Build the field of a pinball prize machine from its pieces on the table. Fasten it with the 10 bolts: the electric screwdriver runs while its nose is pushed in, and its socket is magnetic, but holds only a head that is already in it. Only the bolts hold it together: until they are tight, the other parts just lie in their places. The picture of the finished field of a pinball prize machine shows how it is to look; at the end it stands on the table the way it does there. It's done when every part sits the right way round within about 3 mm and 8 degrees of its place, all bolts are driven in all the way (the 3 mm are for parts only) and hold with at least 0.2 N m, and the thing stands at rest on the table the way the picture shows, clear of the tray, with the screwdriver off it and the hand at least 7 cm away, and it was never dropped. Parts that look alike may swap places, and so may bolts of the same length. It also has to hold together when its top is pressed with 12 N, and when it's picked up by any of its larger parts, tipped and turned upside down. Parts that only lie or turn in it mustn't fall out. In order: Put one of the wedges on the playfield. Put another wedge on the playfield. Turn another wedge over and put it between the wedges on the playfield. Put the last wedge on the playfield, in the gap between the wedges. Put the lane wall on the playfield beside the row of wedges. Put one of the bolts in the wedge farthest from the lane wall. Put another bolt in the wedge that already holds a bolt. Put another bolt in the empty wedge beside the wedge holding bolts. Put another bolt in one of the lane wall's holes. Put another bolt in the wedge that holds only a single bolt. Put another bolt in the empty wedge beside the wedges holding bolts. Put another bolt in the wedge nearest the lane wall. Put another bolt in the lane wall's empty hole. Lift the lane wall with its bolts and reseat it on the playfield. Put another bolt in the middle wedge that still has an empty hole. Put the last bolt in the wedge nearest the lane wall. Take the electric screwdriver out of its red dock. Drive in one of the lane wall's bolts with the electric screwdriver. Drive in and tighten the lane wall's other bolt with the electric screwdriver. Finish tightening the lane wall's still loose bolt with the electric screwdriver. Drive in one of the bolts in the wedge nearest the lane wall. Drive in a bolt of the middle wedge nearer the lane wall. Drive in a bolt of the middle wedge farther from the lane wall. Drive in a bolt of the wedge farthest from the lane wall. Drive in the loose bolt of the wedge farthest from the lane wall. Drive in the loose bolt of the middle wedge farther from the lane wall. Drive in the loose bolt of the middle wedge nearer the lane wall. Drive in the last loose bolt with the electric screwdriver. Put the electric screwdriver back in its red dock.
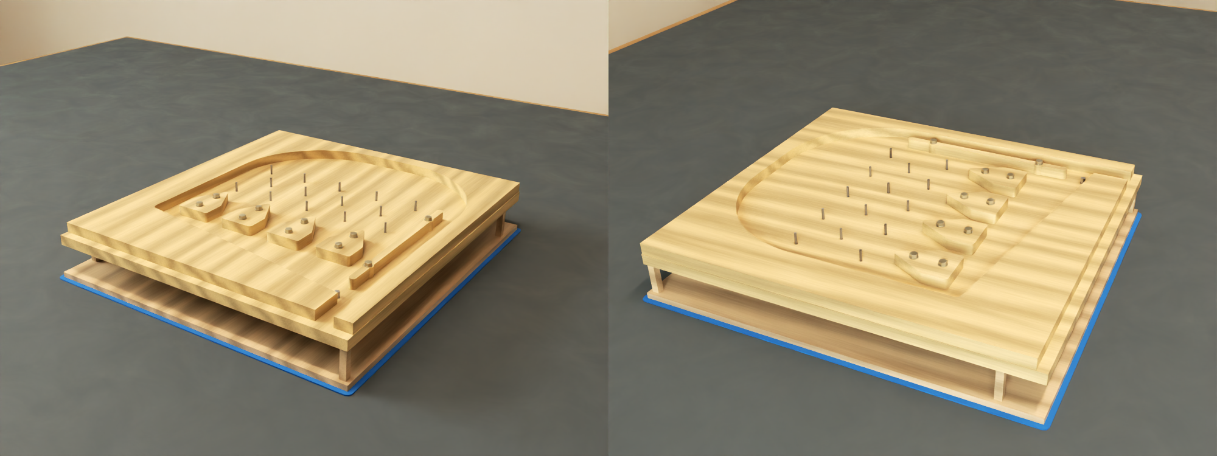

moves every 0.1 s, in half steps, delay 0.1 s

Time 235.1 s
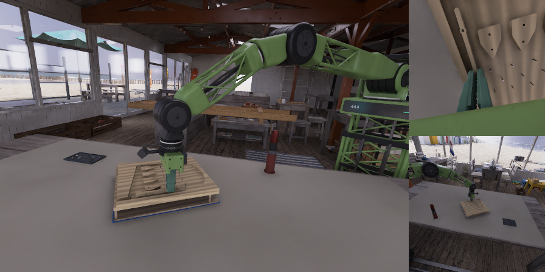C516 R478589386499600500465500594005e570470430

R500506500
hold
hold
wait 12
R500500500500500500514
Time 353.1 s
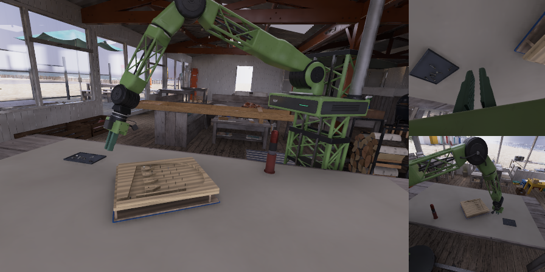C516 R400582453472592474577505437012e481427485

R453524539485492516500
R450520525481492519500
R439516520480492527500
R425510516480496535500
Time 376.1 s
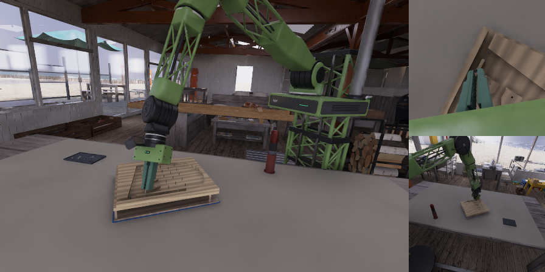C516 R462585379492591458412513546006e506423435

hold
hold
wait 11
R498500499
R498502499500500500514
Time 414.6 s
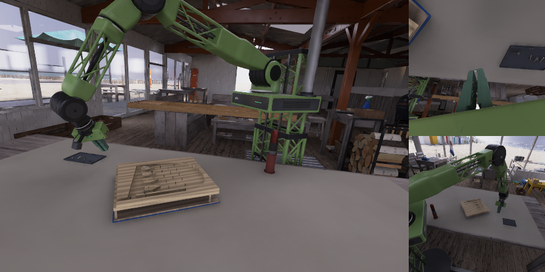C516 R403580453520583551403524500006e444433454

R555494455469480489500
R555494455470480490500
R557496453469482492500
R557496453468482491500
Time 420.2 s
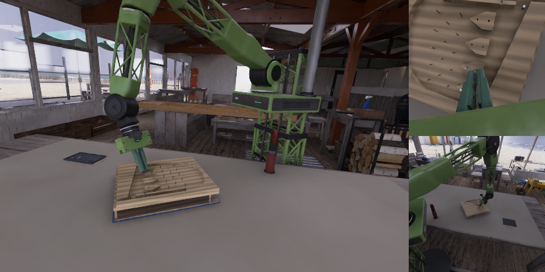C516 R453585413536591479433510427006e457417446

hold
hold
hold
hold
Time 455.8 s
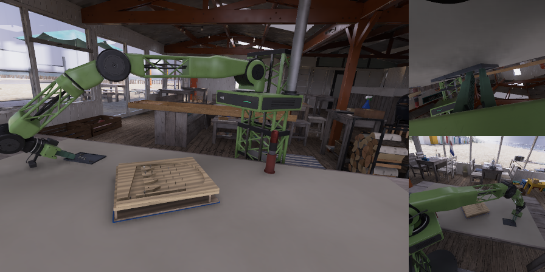C516 R358595470551553567421499561012e407491467

R496478507500508500500
R493476510500510500500
R493476510498512499500
R492480512498512499500
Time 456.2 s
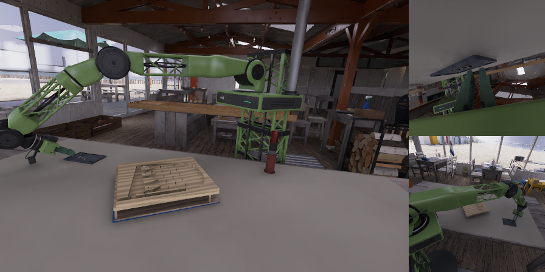C516 R357591471554553565424499565012e406489469

R493486510500510500500
R497492505500506500500
hold
hold
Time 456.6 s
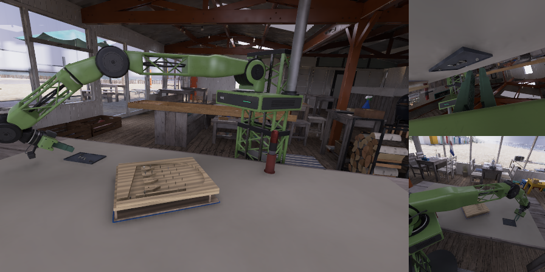C516 R356588473559553560429500570012e405488473

hold
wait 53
R502502501
R506506509
R511510517
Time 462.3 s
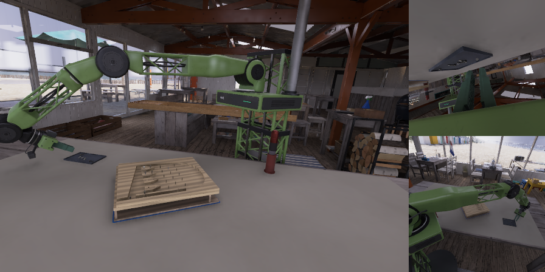C516 R356588473559553560429500570012e405488473

R518512524
R521518526502498501500
R520520525
R514520519
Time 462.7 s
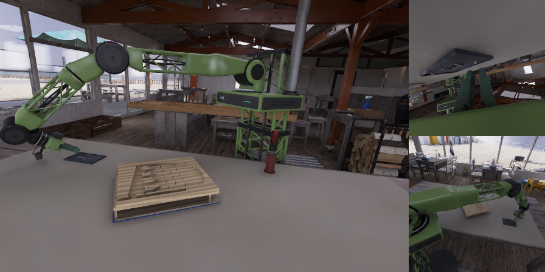C516 R360591478558553561428499569012e404484474

R507516512
R504514505
R502514501
R500510500500500500488
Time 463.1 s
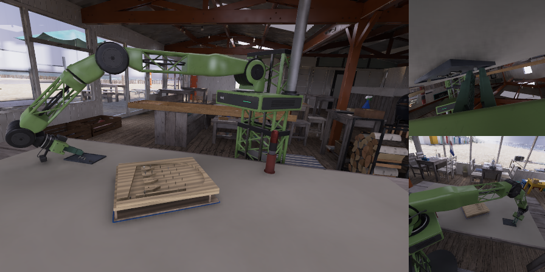C516 R361595480558553561428499569012e404484475

hold
hold
hold
hold
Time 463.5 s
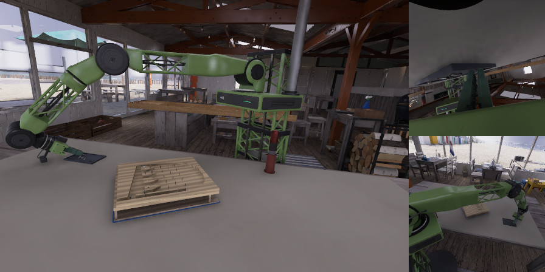C516 R361596480558553561428499569006e404485475

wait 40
R500498500
R500488500
R505476496497498501500
R513466492493496500500
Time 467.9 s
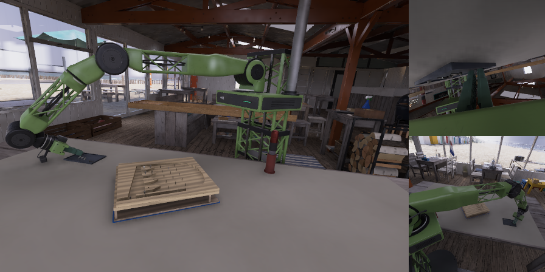C516 R361595480558553561428499569006e404484475

R523460484489492498500
R534460474485488497500
R546464463479484499500
R557470456475482498500
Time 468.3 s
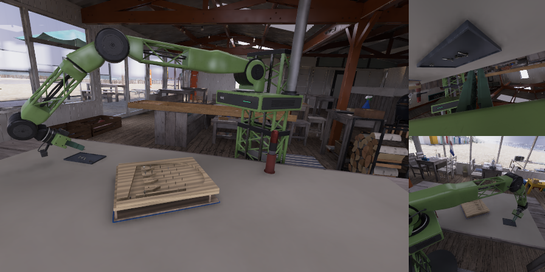C516 R366587477555557561424505565006e406470472

R562478452472480496500
R564484449469478497500
R567486448469478497500
R567486448469478497500
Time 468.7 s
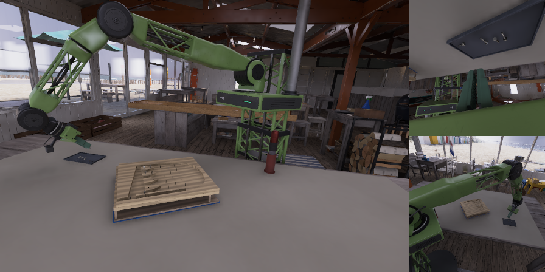C516 R379582467548568556415518550006e413450465

R567490448469478497500
R567492448471478498500
R567492448471478498500
R567492448469478497500
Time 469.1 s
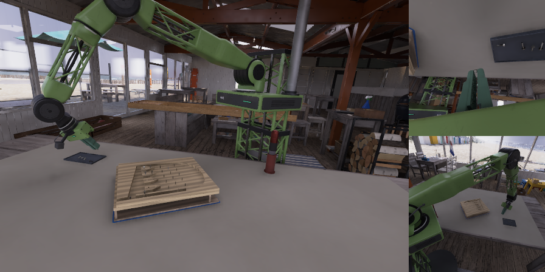C516 R393580456540578548409529530006e422434458

R567494448469478497500
R567494448469478497500
R568496446470478495500
R567494448470478495500
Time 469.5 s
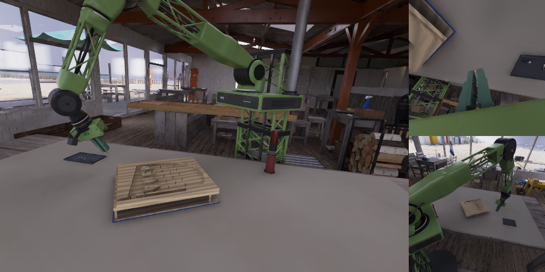C516 R408579445535587536406535507006e430422453

R567496448469478497500
R567496448469478497500
R569498449469478497500
R568498446469478497500
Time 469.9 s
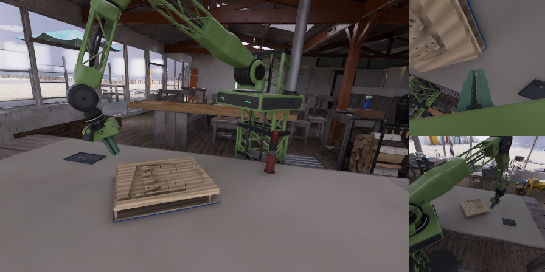C516 R422578434532592522408536483006e438413448

R568498446470478495500
R568500446470478495500
R567502448469478497500
R569502449469478497500
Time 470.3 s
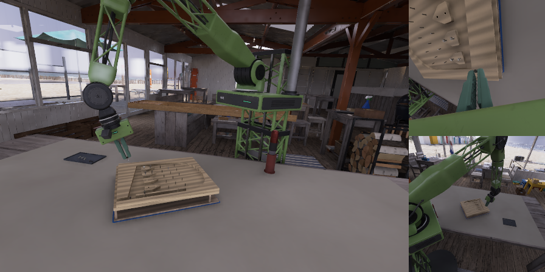C516 R437578423532594507414532461006e445409443

R570504448469478497500
R570508448470478495500
R564510449472478496500
R558512454473480497500
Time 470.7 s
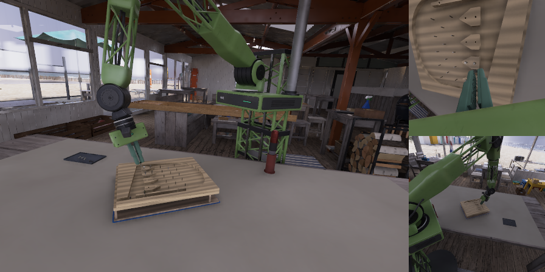C516 R451579412534594492423523441006e451407437

R548514462478484498500
R538514470483488496500
R525512480488492497500
hold
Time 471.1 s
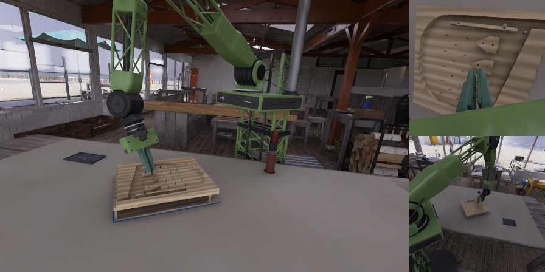C516 R462582404537591482432514429006e454410432

hold
hold
hold
hold
hold
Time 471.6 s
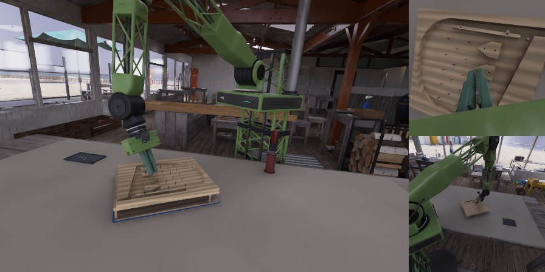C516 R463582403538590481433513427006e454411431

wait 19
R500502500
R498506499
R497508501
R499508502
R500506500
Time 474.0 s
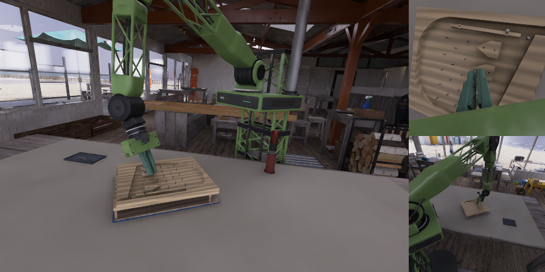C516 R463584403538590481433513427006e453412431

R500506500
R500506500
R500504500
R498504499
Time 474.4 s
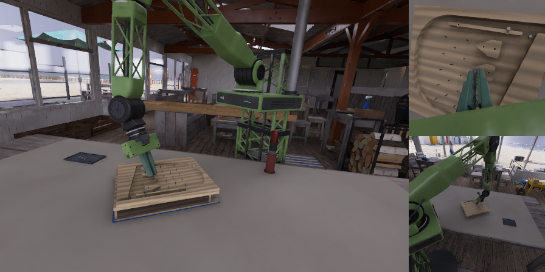C516 R463585403538590481433513427006e453413431

R500504500
hold
hold
R500500500
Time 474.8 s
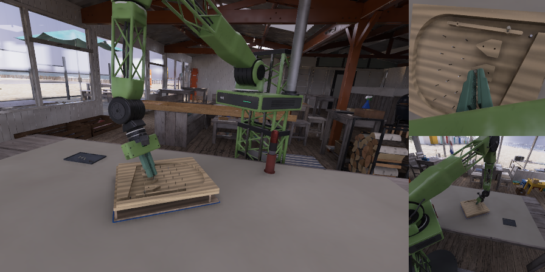C516 R463585403538590481433513427006e453414430

hold
hold
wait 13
R500502500
R500504500499500502514
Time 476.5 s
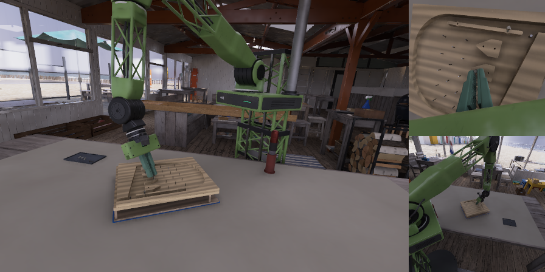C516 R463585403538590481433513427006e453414430

R500502500499500502506
R500500500500500500500
hold
hold
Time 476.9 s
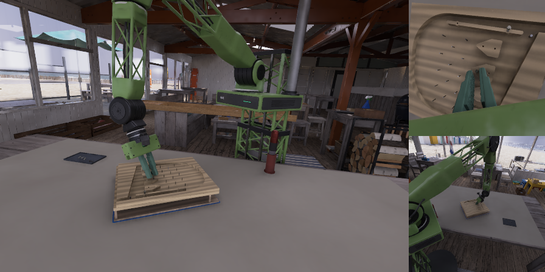C516 R463586403538590480433512427012e453414430

hold
hold
hold
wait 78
R500496500
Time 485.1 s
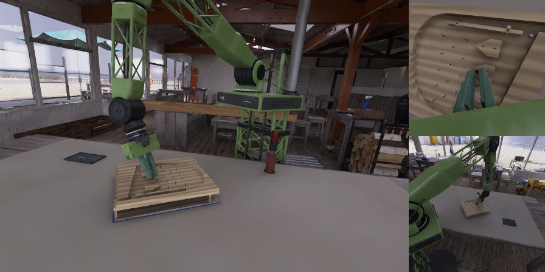C516 R463586403538590480433512427012e452414430

R500488500
R496476502503502499500
R492470505504504498500
R486468510507510497500
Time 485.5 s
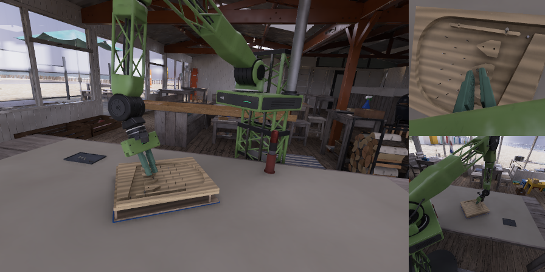C516 R462582404538591481432513428012e453412431

R479468515512514496500
R471470519516518494500
R463480524520522491500
R458490528524526489500
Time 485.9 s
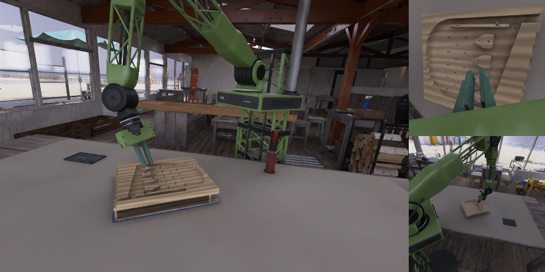C516 R457576407539591485425522438012e453406436

R455494528524528489500
R456496531524528489500
R457498529523526491500
R458500528523526491500
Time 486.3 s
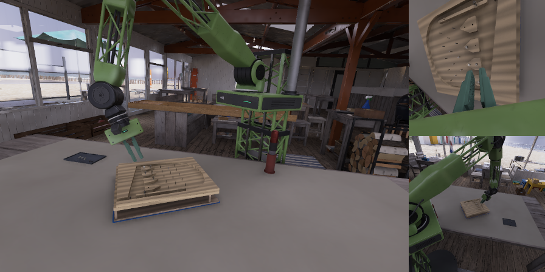C516 R448574413544589492417537459012e447407441

R455500528524528489500
R455500528524528489500
R455502528525526490500
R457502529524526492500
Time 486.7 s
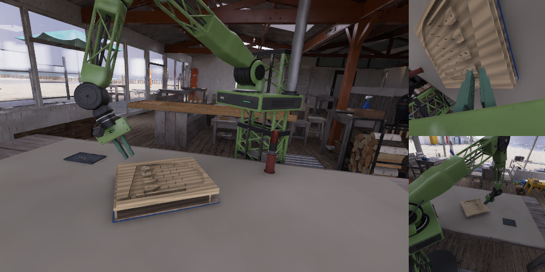C516 R439574419550587497414549484012e441411446

R457504529523528491500
R457502529524528489500
R457502527524526489500
R457504527523526491500
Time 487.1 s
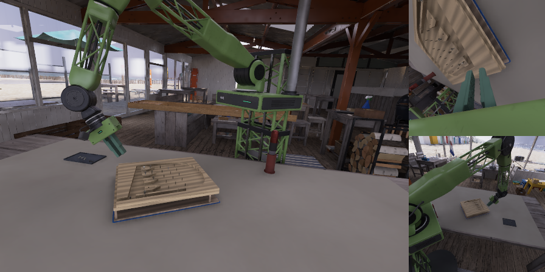C516 R430575425556583502417555510012e434416451

R457504529523528491500
R455504528524528489500
R457504527524526489500
R458506528524526489500
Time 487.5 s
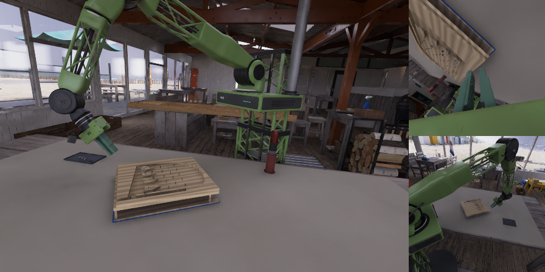C516 R420576431562578503426557536012e427423457

R457504529523528491500
R455506528523528491500
R457506527524526489500
R457508527524526489500
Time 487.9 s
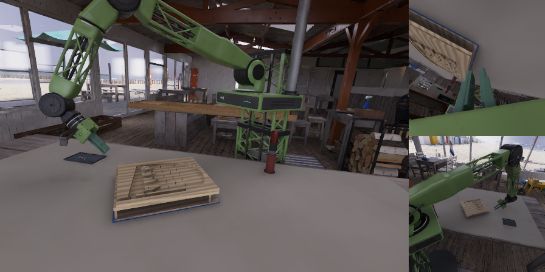C516 R411577437568573503440554559012e420430463

R458508528523528491500
R458506528523528491500
R457508527524526489500
R457510527524526489500
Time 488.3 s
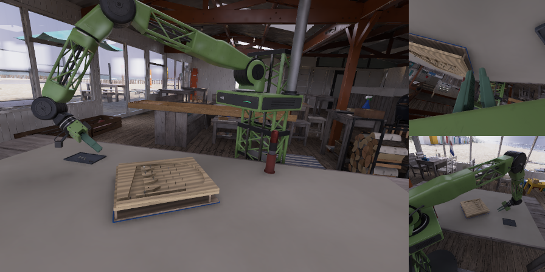C516 R402578443574567501458546579012e414438470

R457508527523528491500
R457508529523528491500
R457510527524526489500
R457514527524526489500
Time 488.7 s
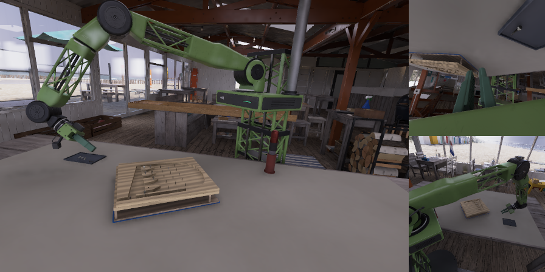C516 R392580449579562496478533592012e408448477

R457512527523528491500
R457514527523528491500
R457516527524528489500
R460518524523526491500
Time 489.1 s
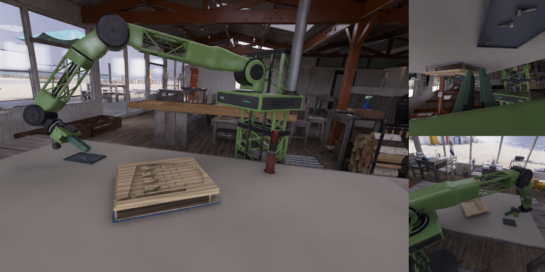C516 R383583454581557490500517599012e403458485

R463520524520524491500
R469518518516520494500
R474520514513516494500
R483512511508510495500
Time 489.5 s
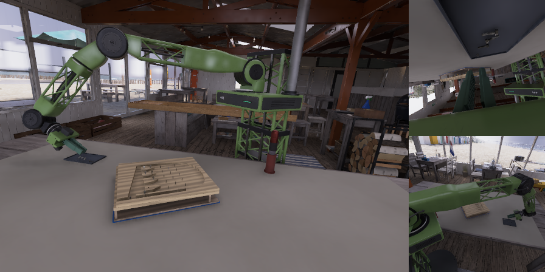C516 R375587459583554485517503599012e399468491

R492508505504504498500
hold
hold
hold
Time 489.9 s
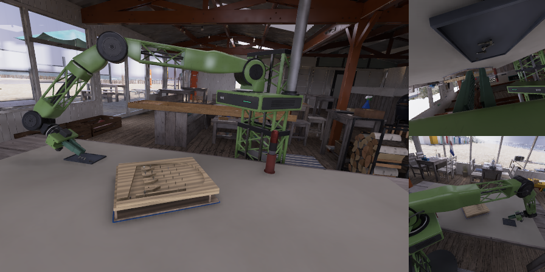C516 R374588459583553484520499598012e398472493

hold
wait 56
R502502501500500500503
R510506499500502500503
R518508498500502500494
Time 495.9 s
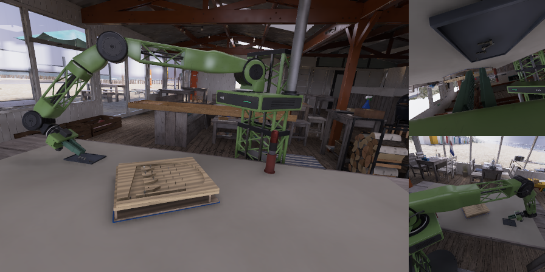C516 R374588460583553484520500598016e398471493

R528512497500502500500
R533518497500504500500
R530520498
R524518499500502500500
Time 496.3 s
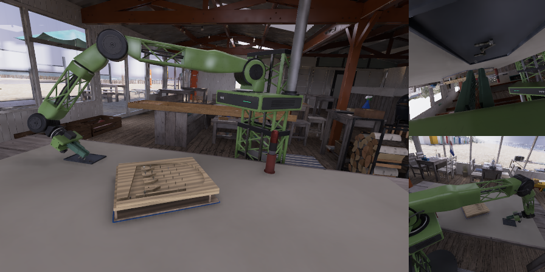C516 R379591459583553482522500598009e399469493

R516516498
R507512500
R502508501
R500506500
